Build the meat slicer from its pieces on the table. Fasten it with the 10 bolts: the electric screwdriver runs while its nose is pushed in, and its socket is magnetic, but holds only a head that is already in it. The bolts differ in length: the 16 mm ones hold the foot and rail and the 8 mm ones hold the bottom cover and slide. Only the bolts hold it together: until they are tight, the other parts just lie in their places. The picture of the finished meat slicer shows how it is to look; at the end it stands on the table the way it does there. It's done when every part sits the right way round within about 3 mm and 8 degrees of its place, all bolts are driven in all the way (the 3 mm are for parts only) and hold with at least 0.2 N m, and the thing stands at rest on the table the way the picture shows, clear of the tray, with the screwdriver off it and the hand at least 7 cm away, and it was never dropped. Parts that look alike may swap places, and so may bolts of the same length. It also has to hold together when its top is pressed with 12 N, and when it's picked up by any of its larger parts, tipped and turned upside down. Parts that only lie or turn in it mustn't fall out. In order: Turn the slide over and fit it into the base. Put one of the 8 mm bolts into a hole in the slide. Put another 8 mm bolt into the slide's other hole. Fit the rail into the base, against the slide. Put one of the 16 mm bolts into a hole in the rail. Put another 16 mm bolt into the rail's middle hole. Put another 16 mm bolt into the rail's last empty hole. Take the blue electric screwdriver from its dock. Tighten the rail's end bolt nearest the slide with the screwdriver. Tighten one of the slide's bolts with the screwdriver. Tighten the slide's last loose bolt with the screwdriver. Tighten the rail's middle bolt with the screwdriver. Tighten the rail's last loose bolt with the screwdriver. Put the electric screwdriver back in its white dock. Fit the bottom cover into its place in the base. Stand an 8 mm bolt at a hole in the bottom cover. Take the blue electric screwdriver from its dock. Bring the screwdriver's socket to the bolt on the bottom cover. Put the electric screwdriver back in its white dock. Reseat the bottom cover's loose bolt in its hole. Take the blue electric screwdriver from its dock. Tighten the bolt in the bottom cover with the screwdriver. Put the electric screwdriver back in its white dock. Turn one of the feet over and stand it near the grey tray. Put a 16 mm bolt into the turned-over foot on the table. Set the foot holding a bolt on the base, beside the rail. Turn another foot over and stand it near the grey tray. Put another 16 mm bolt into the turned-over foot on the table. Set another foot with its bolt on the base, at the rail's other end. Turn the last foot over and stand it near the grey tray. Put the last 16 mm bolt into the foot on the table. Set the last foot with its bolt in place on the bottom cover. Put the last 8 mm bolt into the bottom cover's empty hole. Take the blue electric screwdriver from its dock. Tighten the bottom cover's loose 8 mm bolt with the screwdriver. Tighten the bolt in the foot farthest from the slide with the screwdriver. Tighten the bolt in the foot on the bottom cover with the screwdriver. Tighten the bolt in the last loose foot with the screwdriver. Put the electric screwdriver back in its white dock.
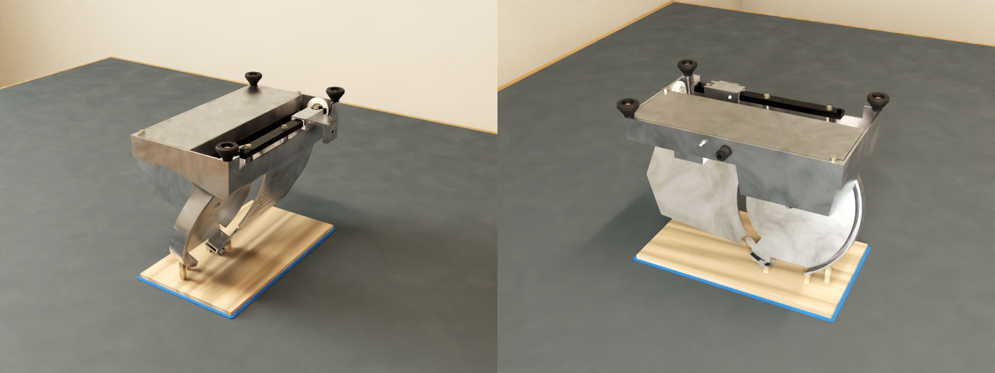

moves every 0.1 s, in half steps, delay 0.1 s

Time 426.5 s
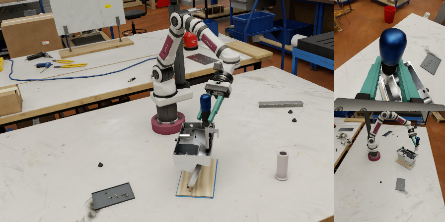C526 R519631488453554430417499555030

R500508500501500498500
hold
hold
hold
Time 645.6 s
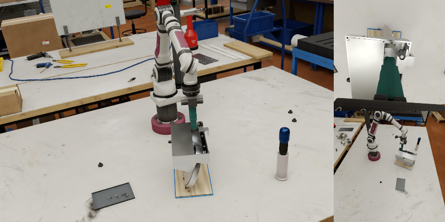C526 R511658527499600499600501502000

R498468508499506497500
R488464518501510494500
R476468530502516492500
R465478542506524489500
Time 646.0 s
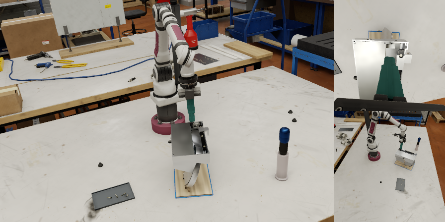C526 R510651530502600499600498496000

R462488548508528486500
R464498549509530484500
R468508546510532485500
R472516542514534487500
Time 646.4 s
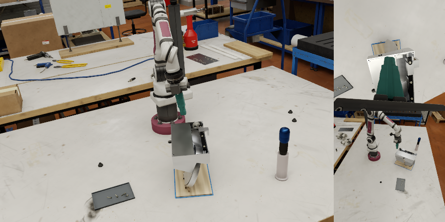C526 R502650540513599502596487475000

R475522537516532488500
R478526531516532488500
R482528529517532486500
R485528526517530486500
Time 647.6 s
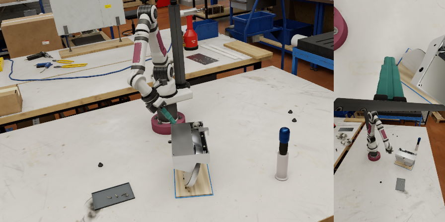C526 R492669554551585512547484413000

R487526499514530487500
R488524498514532487500
R486524497511532488500
R484524496510532490500
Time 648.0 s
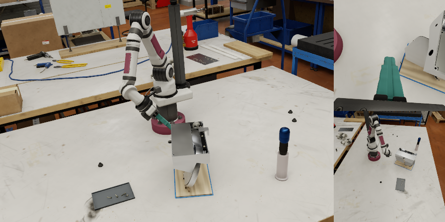C526 R489674554562578507524490403000

R483520498510534490500
R485518498509534489500
R488518498509532489500
R493520496508528490500
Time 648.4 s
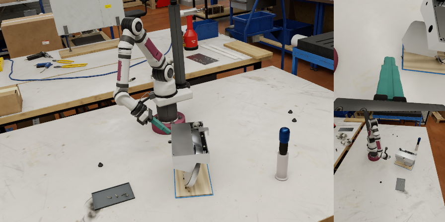C526 R486679554570572496498496400000

R501522494506522494500
R512530491504514497500
R521536487501508498500
R529540481
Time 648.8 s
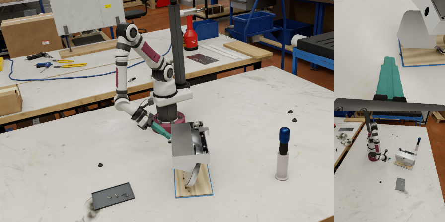C526 R488685552572569490486500401000

R531540481
R528536483
R521530487
R514520492
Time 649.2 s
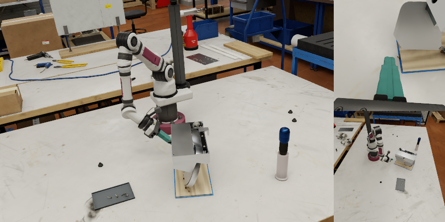C526 R494693548572569490486500401000

R510510494
R504504497
hold
hold
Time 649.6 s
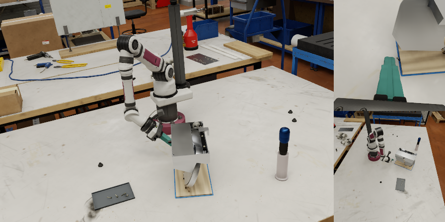C526 R496695548571569490486500401000

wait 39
R503500499
R506502497
R513506493
R521510491
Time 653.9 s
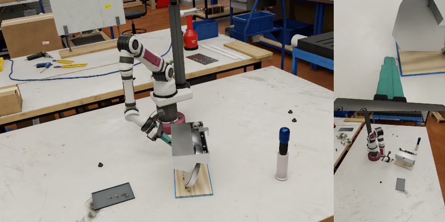C526 R496695547571569490486499401000

R527512488
R531512485
R528512486
R522512489
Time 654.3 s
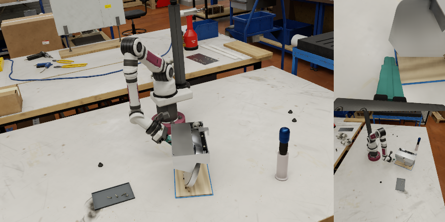C526 R503698545571569490486500401000

R514512492
R507512495
R503512499
R500510500
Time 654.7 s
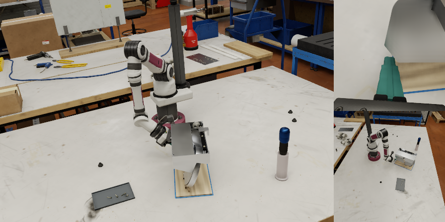C526 R505700543571569490486500401000

R498508499
R498506499
R500504500
R500502500
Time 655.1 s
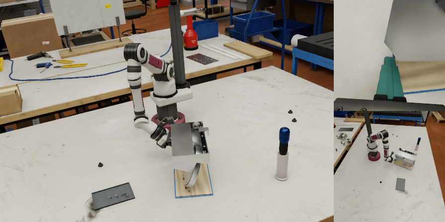C526 R505702543571569490486499401000

hold
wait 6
R497500501
R496500500
R493500501
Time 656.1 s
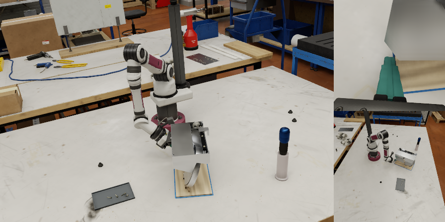C526 R505702543571569489486499401000

R493500501
R491500500
R491500500
R491500500
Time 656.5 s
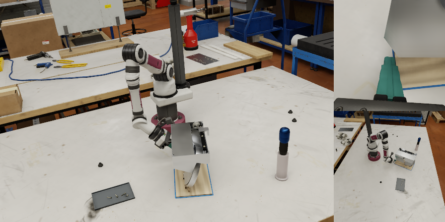C526 R503702543572569489486499401000

R491500500
R488500500
R486500501
R484500500
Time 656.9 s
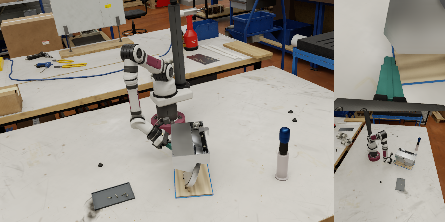C526 R500702543571569489486499401000

R482500499
R482500499
R484500500
R484500500
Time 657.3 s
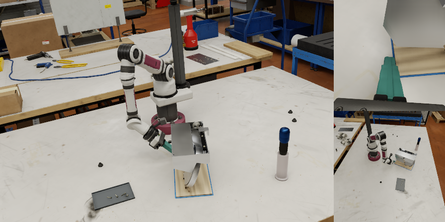C526 R497702543572569489486499401000

R482502499
R482502499
R481500501
R481500501
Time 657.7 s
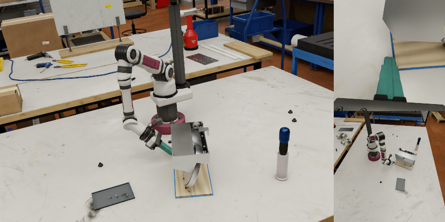C526 R493702543572569489486499401000

R482500499
R482500499
R479500500
R477502501
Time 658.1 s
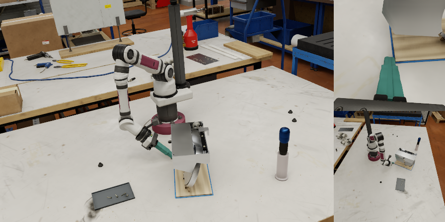C526 R489702543572569489486499401000

R475502500
R472502501
R472504501
R475502500
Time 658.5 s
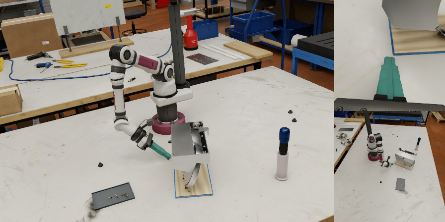C526 R483702543572568489486499401000

R473504499
R472504501
R475504500
R477506501
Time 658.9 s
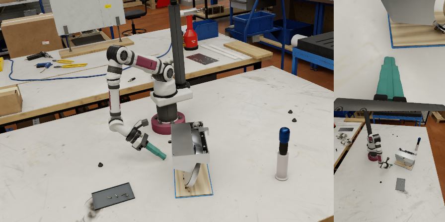C526 R478702543572568489486499401000

R482506499
R485504498
R487504499
R491504500
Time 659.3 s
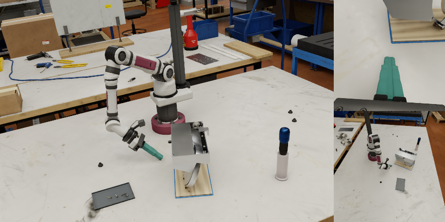C526 R476702543572568489486499401000

hold
hold
hold
hold
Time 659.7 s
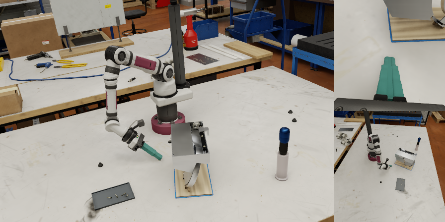C526 R475702543572568489486499401000

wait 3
R498502499
R500500500
R502496501
R500490500501500503540
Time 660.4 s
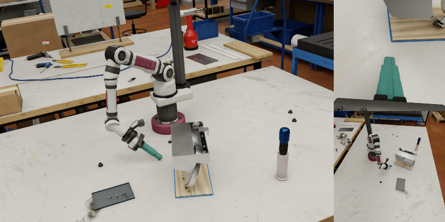C526 R475701543572569489486499401000

R500484500
R497482501
R495482502
R495484502
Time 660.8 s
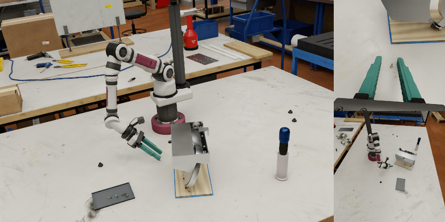C526 R475698543571570490486499401040

R495488502
R497494501
hold
hold
hold
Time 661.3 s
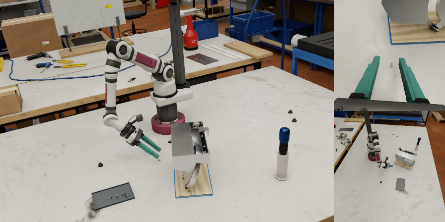C526 R474696543571570490486499401040

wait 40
R500498500499500497500
R498498499500502496500
R496498500499504493500
R493494501498504487500
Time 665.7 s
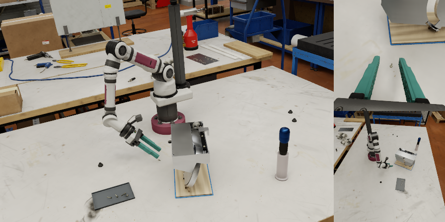C526 R474696543572568489485500401040

R489490503496506482486
R485488503495510477500
R480488503493512471500
R478488502493514471500
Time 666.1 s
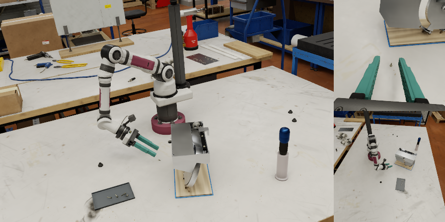C526 R471694544581556482479499402031

R481490501493514476500
R487500499493510480500
R494510499494508483500
R501518498497506489500
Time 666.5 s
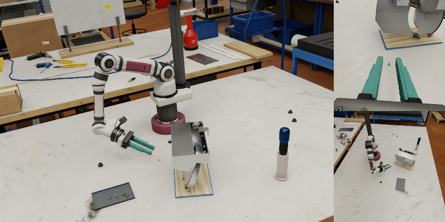C526 R468693544588538472470499405026

R506522497498504495500
R506520497
R505514498
hold
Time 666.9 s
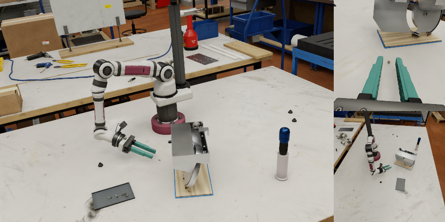C526 R469697543589535470468499405026

hold
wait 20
R503502499
R504502497500500500487
R506502497500502500500
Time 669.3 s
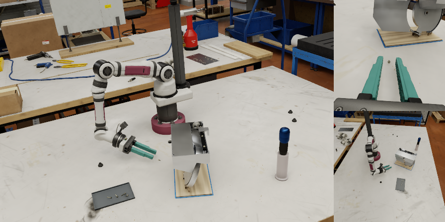C526 R470697543589535470468499405026

R511504497
R514508496500502500500
R515510494
R512512495500502500500
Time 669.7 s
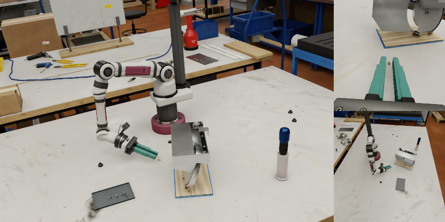C526 R472699542588535469467499406013

R509512496
R506510497
R505508498
R503506499
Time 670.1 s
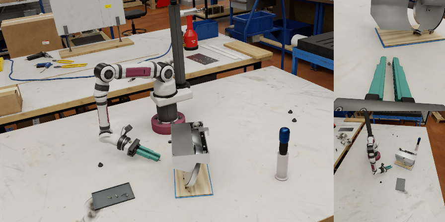C526 R474701541588535468466499406013

R500504500
R498502499
hold
hold
hold
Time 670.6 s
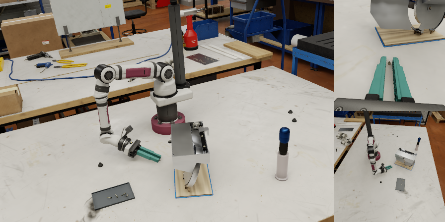C526 R474702541588535468466499406013

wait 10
R497502501
hold
R496502500
hold
R497502501501502503487
R497502501
hold
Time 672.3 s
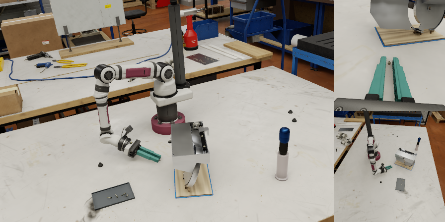C526 R474702541588535468466499406009

hold
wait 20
R497500501
R497498501
R500490500
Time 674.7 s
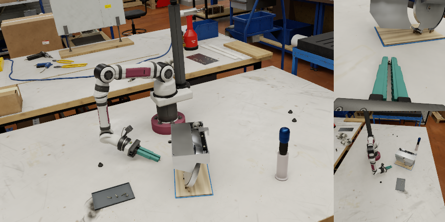C526 R474701541588536468466499406006

R502476501499498502500
R503462499499496502500
R504446497494492506500
R505436498491488511500
